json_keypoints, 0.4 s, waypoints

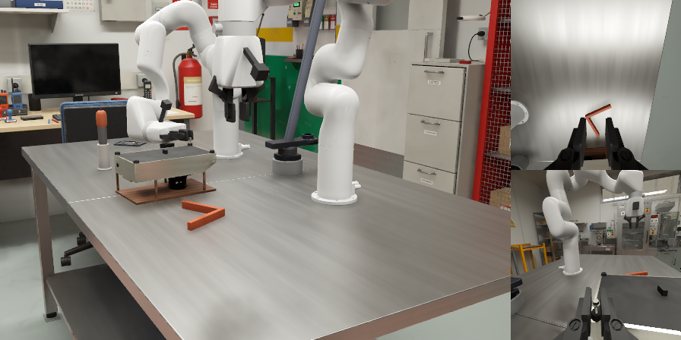R 333 -72 143, -26 96 7, 96 26 -3, 11. L 441 481 291, 0 0 -100, 100 0 0, 25. Camera 983 1499 439, -48 -84 -23, -87 50 0
{"right": {"points": [363.7, -187.7, 134.5, 317.7, -76.1, 143.1, 347.4, -68.0, 142.0]}, "left": {"points": [441.2, 480.6, 410.6, 464.1, 480.8, 290.7, 418.8, 480.9, 290.6]}}

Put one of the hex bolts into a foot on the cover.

{"right": {"points": [363.6, -187.8, 132.9, 319.6, -75.7, 141.4, 345.5, -68.7, 140.4]}, "left": {"points": [441.5, 480.7, 410.7, 464.1, 480.9, 290.7, 418.8, 481.0, 290.7]}}
